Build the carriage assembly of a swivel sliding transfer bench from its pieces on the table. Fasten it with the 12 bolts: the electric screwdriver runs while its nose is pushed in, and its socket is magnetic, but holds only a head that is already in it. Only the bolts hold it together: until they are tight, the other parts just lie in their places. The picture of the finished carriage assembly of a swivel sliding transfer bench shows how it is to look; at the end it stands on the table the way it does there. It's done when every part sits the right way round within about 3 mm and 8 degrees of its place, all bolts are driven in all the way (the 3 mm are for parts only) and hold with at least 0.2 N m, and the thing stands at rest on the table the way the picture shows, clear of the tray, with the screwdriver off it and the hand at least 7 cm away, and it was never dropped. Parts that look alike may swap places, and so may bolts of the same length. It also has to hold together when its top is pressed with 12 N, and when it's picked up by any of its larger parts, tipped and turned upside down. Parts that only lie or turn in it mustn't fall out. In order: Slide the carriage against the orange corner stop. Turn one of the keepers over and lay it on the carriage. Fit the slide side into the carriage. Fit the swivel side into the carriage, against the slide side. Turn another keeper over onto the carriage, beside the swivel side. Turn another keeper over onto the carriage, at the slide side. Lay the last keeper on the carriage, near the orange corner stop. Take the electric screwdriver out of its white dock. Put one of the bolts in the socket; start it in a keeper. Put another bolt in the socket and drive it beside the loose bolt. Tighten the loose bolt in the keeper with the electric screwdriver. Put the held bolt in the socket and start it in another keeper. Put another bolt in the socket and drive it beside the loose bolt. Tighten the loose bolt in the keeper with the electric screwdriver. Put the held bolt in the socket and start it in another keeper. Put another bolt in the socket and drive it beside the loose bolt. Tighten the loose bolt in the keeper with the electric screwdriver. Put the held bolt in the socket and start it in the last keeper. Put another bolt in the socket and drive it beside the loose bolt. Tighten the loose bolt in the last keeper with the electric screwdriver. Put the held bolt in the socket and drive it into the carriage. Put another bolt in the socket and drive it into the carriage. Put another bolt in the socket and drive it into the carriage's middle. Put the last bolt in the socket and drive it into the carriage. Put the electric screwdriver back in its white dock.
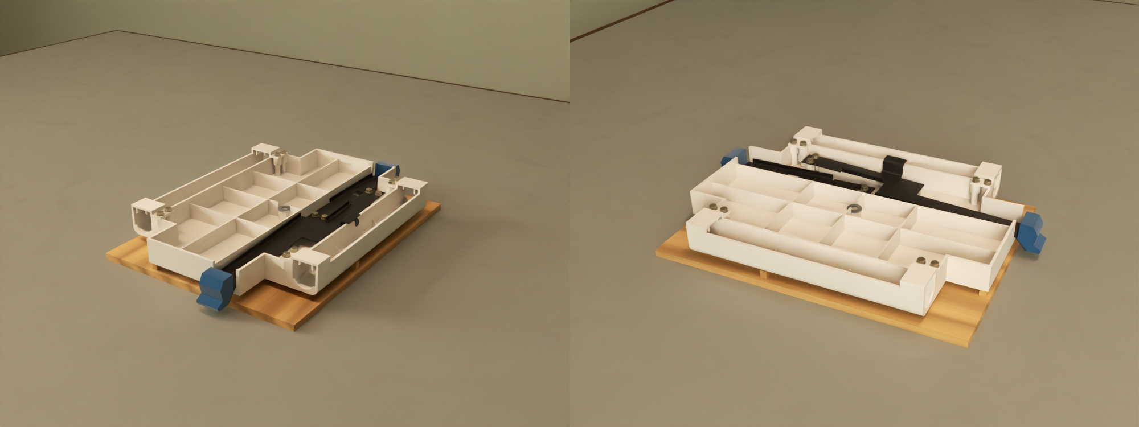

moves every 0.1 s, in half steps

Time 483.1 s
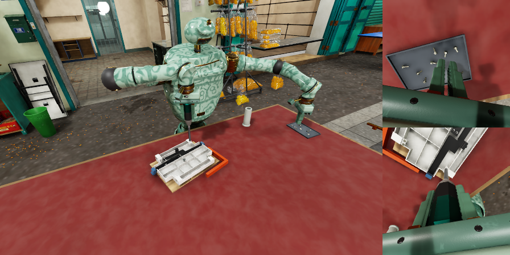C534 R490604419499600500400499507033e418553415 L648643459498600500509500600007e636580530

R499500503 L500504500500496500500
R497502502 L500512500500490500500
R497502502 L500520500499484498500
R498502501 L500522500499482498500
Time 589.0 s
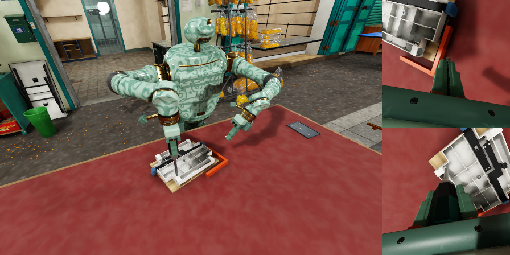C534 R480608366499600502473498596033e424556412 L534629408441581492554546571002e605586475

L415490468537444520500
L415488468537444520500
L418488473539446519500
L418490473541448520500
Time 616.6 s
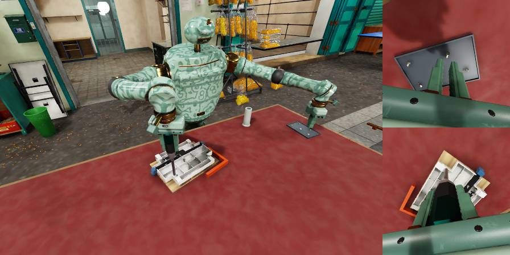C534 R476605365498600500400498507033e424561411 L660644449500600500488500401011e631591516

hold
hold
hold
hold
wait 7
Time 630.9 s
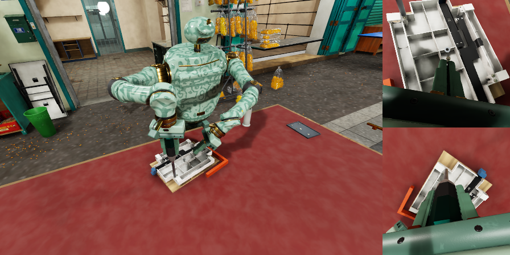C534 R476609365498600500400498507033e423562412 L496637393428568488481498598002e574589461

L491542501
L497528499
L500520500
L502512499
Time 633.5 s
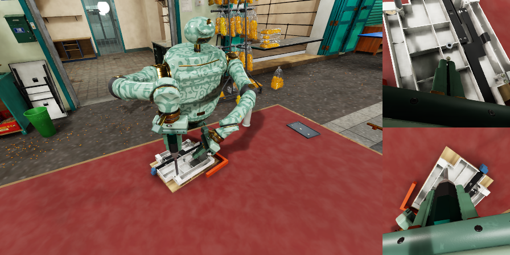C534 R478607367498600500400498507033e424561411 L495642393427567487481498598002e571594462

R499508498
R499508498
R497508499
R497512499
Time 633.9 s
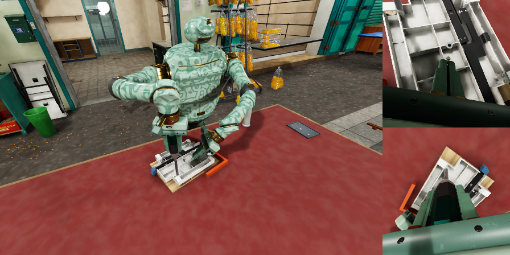C534 R478608367499600500400499507033e424562411 L495642393427567487481498598002e571594462

R497512499
R497512499
hold
R500510500
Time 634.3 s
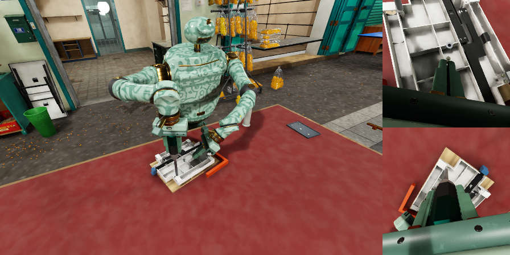C534 R478609367498600499400498507033e424562411 L495642393427567487481498598002e571594462

hold
hold
hold
hold
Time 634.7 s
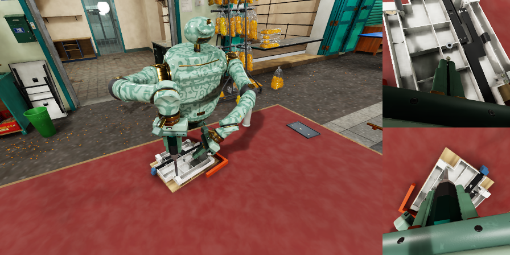C534 R478609367498600499400498507033e424562411 L495642393427567487481498598002e571594462

R500510500
hold
hold
hold
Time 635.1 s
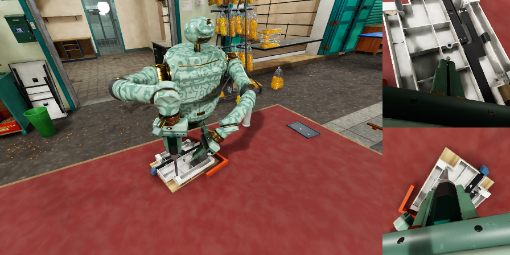C534 R478609367498600499400498507033e424562411 L495642393427567487480498598002e571594462

hold
hold
hold
hold
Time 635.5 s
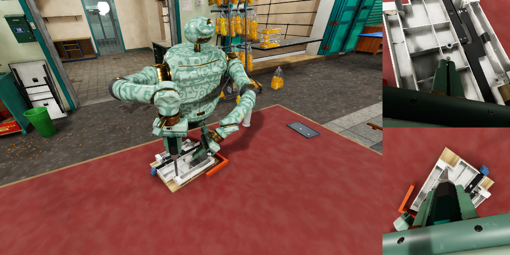C534 R478609367498600500400498507033e424562411 L495642393427567487480498598002e571594462

hold
hold
hold
hold
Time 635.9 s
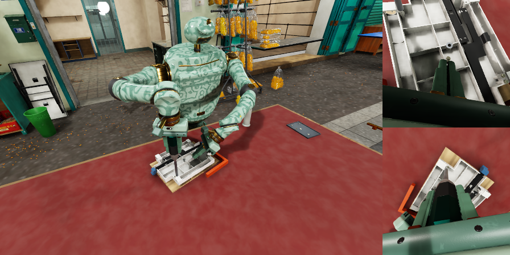C534 R478609367498600499400498507033e424562411 L495642393427567487480498598002e571594462

hold
hold
hold
hold
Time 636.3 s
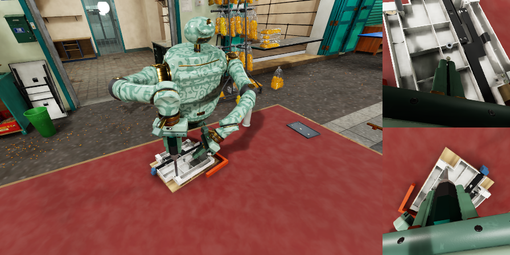C534 R478609367498600499400498507033e424562411 L495642393427567487480498598002e571594462

hold
hold
hold
hold
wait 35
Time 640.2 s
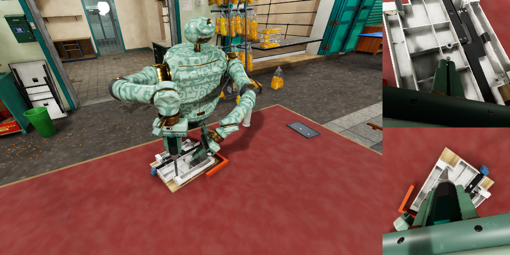C534 R478609367498600499400498507033e424562411 L495642393427567487480498598002e571594462

hold
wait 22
R500504500
R500498500
R500488500
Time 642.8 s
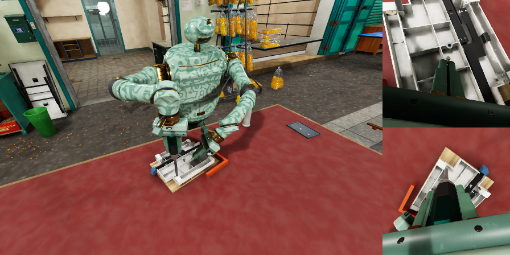C534 R478608367498600499400498507033e424562411 L495642393427567487480498598002e571594462

R500472500
R500456500 L500508500
R500456500 L498504501
R505468504501500497500 L498486501
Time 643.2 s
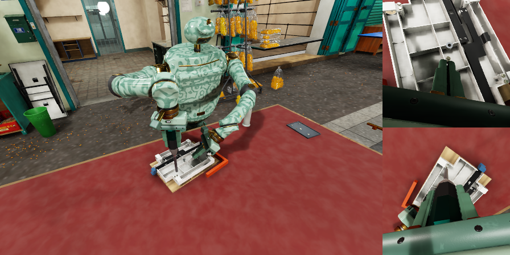C534 R478601367498600500400498507033e425558412 L495642393428568487480498598002e571593462

R513482511501500495500 L498464501
R529486527503500485500 L515452503
R553482548505500472500 L540458505
R568480562506500462500 L564472507501500497500
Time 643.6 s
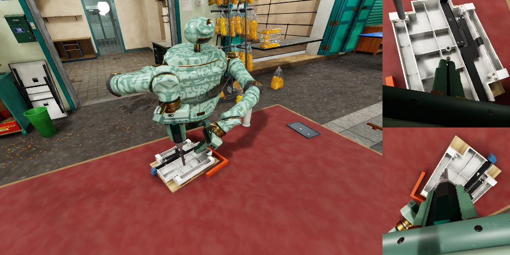C534 R485598372511599502401511507033e423558412 L499634393428568487480498598002e577589462

R579480570507500457500 L585488507
R583478572508500454500e474520508 L596498507501502497500
R585476571508500454500 L604500509501502497500
R576482560508500461500 L601498511502500496500
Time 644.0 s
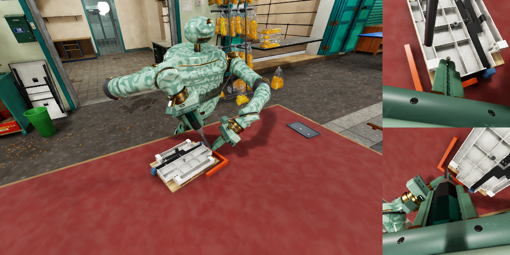C534 R503594387543590507410542509033e417563414 L519632395430570487480499598002e590588467

R563500545506500471500 L597500509502500496500e552492523
R541510527503500482500 L577500506
R521512513 L554500506501502497500
R508506507 L528498505
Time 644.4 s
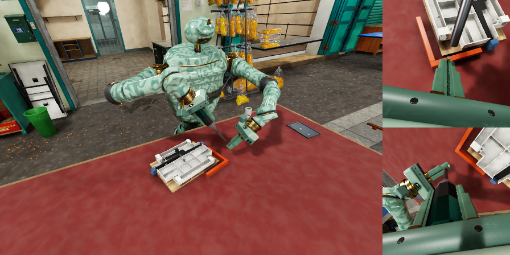C534 R513595394555583509417554510033e418568413 L537632396431572488481498598002e599587471

R502502503
hold
L500500500
hold
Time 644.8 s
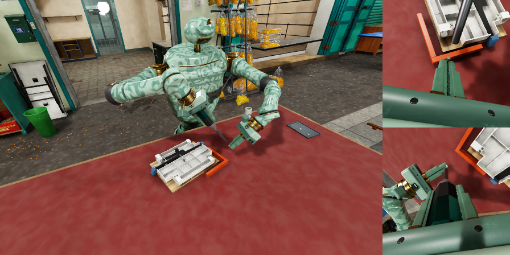C534 R514596394555583509417554510033e418568413 L538632396432572488481498598002e599587471

hold
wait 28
R501498502
R502502503
R505510504
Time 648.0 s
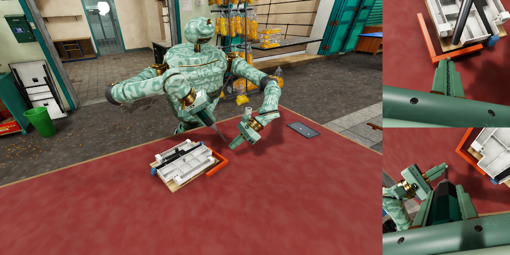C534 R514596394555583509417554510033e418568413 L538632396432572488481498598002e599587471

R509516504
R511518503
R511516503e506502499
R508512502 L499496503
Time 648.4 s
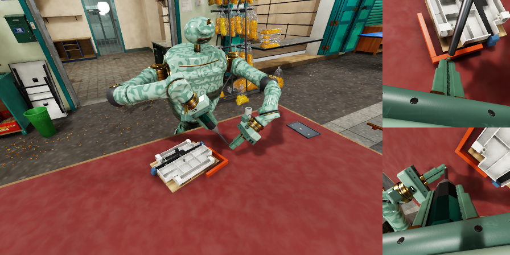C534 R516600394555583509417554510033e419570412 L538632396432572488481498598002e599586471

R504506500
R502504499
hold
R501500502
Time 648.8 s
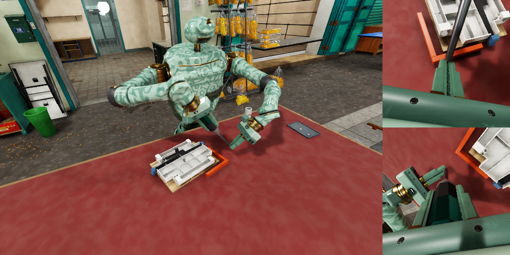C534 R517602394555583510417554510033e420571412 L538632396432572488481498598002e599586471

hold
L498496501
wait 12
R499500503
R497498502
R497498502500500500500
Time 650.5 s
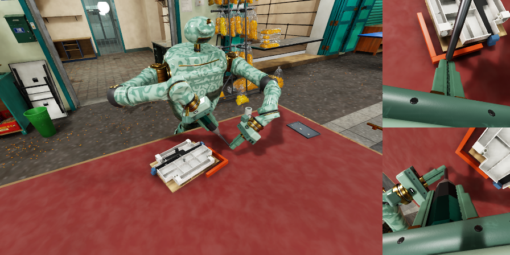C534 R517602394556583509417555510033e420571413 L538632396432572488481498598002e599586471

R498500501
hold
hold
R501500502
R501500502501504502500
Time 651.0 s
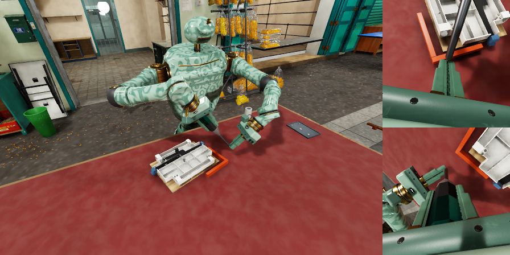C534 R517602394556582510417555511033e419571413 L538632396432572488481498598002e599586471

R501500502505508501500
R498500501511516503500
R499500503516524504500
R499500503519528505500
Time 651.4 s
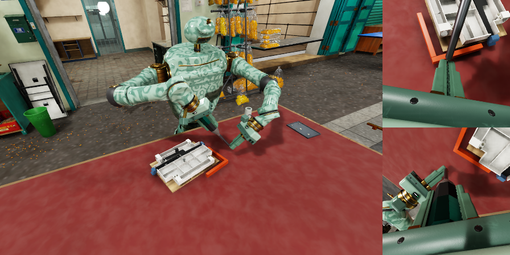C534 R517602394556582510419552528033e419570413 L538632396432572488481498598002e599586471

R501500502519530505500
R499500503519530505500
R499498503519528505500
R498498501519528505500
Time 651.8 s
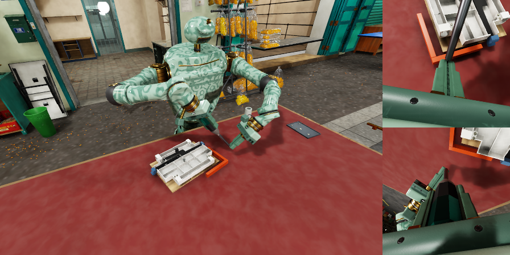C534 R518602395556582510427543553033e419569413 L538632396432572488481498598001e599586471

R499498503519528505500
R499498503521528504500
R499498503521530504500
R499498503519530505500e502484499
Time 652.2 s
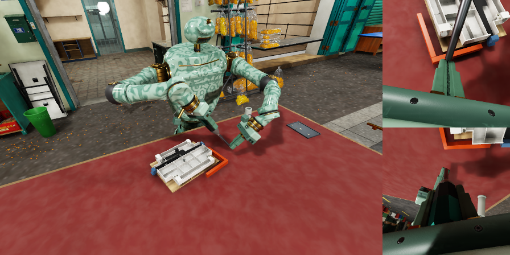C534 R518602395556582510441531575033e418568413 L538632396432572488481498598002e599586471

R501496502519528505500
R500498500521528504500
R498498501521528504500
R499498503519528505500
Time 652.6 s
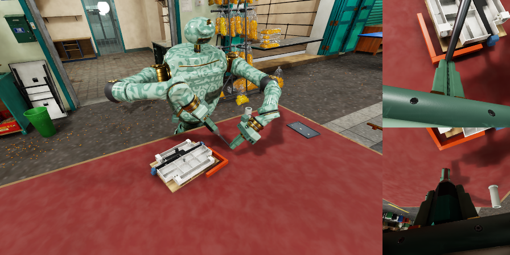C534 R519602394556582511459517590033e418565413 L538632396432572488481498598002e599587471

R499498503519528505500
R499498503516524504500
R499498503513518502500
R498498501506508503500
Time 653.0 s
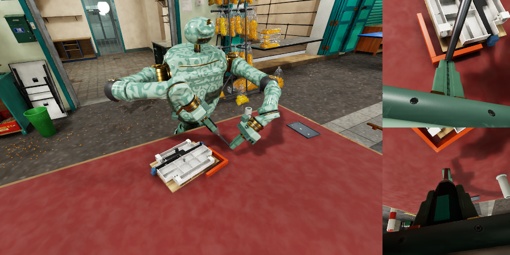C534 R519601394557582511474506596033e418564413 L538632396432572488481498598001e599587471

hold
hold
R497496502500500500500
hold
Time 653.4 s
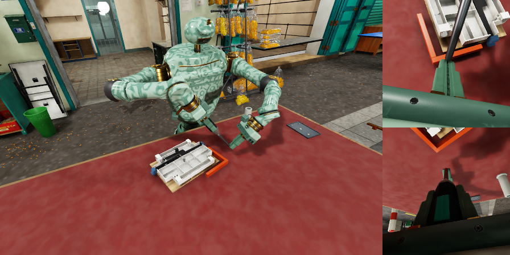C534 R519601394557582511474505596033e418564413 L538632396432572488481498598001e599587471

hold
hold
hold
hold
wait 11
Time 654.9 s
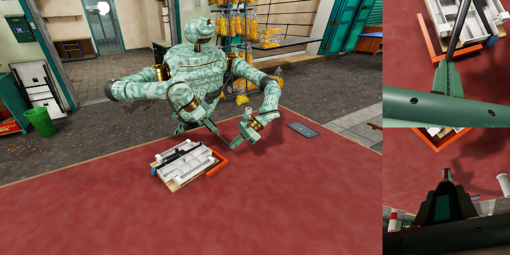C534 R519601394557582511474505596033e418564413 L538632396432572488481498598001e599587471

L501500502500500500514
L501500502500500500508
hold
R497494502
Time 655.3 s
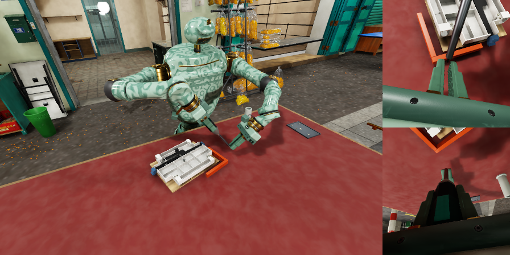C534 R519601394556582511474505596033e418564413 L538632396432572488481498598008e599587471

R496492500 L502502503
R491488501501500502500 L512506505494506497500
R485484502499500503500 L523508508488512495500
R475486501499500505500 L535508512479524491500
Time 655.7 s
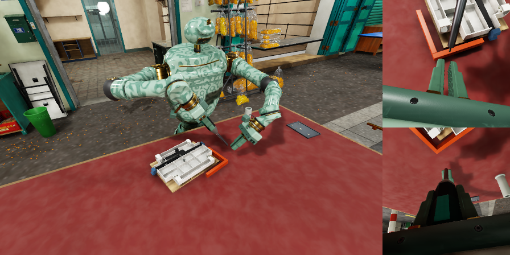C534 R517600394555583511474504596033e417563414 L540633397432573488484501599008e601588472

R465490499498500508500 L542506517470536487500
R456492500497500511500 L549506520464544486500
R449494499499500514500e479482512 L552504523463550484500
R444494500497500515500 L555504524462552483500e525502523
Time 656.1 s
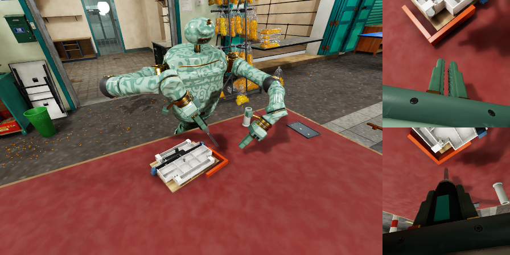C534 R507599394548587510473504596033e413560416 L552635401437577490519528594008e607590477

R444492500497500515500 L554506522462554483500
R444490502498500517500 L553504525462554483500
R444496502497500518500 L555506524463556484500
R445498501497500518500 L556504521465556483500
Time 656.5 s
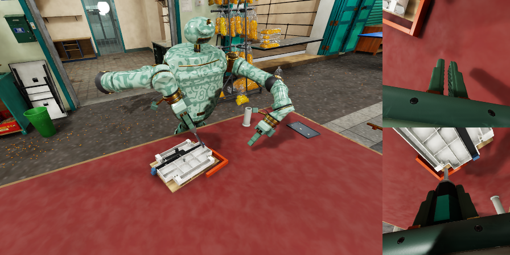C534 R496598393538592508473503596033e408557419 L563637406443582491554546570008e612591482

R444496502498500517500 L555504524467556482500
R443494501498500517500 L556502525468558484500
R443494501498500517500 L558502524469560483500
R444496500498500517500 L557502523470560485500
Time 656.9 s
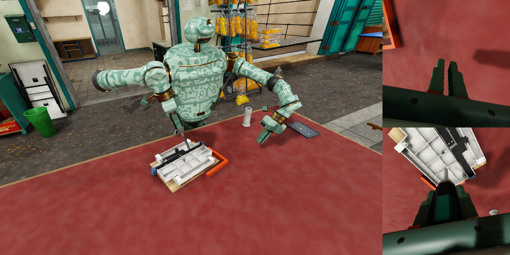C534 R482598393524597506473501596033e404556422 L577638411452587493585549520008e616592487

R443494498497500518500 L554500522470562485500
R443494498497500518500 L556504521472562484500
R444494500497500518500 L554508522473560485500
R445496501497500515500 L555506524475560484500
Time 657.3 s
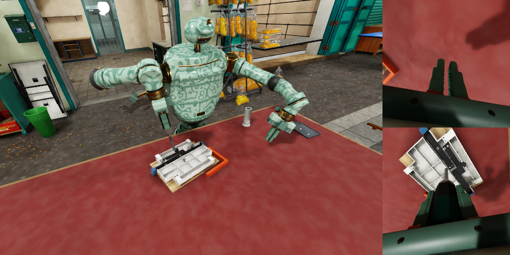C534 R470597393511599503473500596033e400556425 L590639416459591494587538469008e619593492

R446496503497500515500 L553502525475564484500
R454502501499500514500 L553502525478564485500
R468508500499500510500 L555504524478562485505
R479514500500500507500 L558504524480564486500
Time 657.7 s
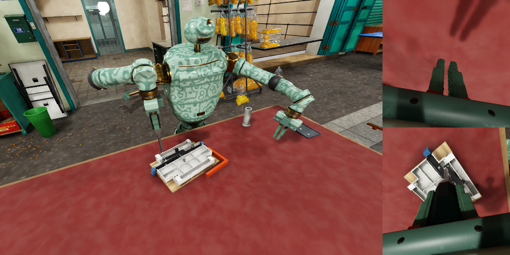C534 R460598392502600502473499596033e397556428 L602640421467594495565518426008e621595496

R487520501 L556502525480566486500
R494522501499500503500 L557504523480564486500
R498520501 L557506523483566487505
R503514501 L558506524485566486497
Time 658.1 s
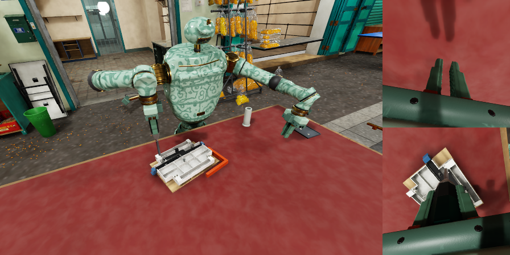C534 R458604392499600502473498596033e396559428 L615641426475597496520501402013e623596500

R503508501 L555504524488564486500
L555502524488566486500
L557502523488568486500
L558502524490568487500
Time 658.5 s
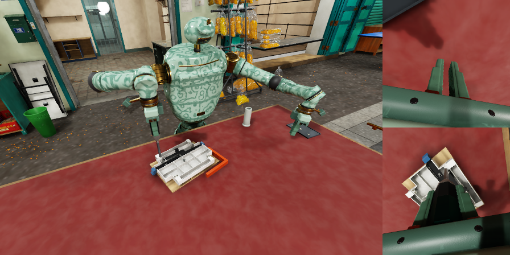C534 R459605392499600502473498596033e396559428 L627642431484599497470492405011e624597503

L557502527491566489500
L556502525493566488500
L557502523493568488500
L555502524496568489500
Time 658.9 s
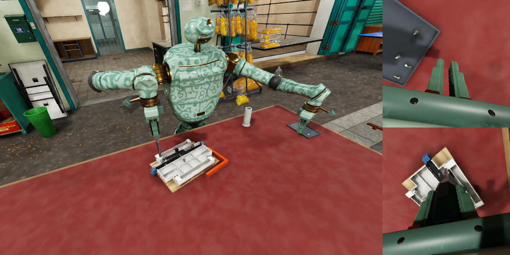C534 R459605392499600502473498596033e396559428 L640643436491600498426492434011e625598506

L553502525496566489500
L550502522497562490500
L544504521499554491500
L531502514500540493500
